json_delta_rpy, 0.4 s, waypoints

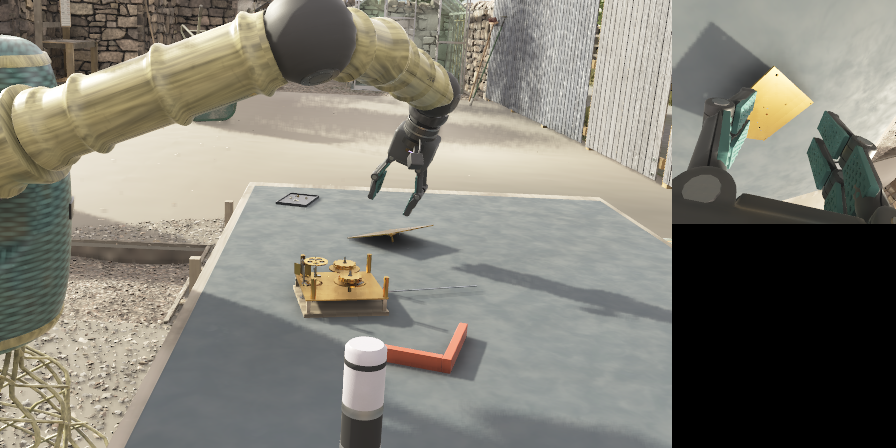R 797 24 110, -14 40 -91, -81 48 34, 64. Camera 305 -1316 428, 26 93 -26, 96 -26 5

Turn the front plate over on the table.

{"arm": {"position": {"x": 38.0, "y": -9.9, "z": -0.7}, "rotation": {"roll": -4.1, "pitch": 12.9, "yaw": -23.7}, "grip": 0.54}}
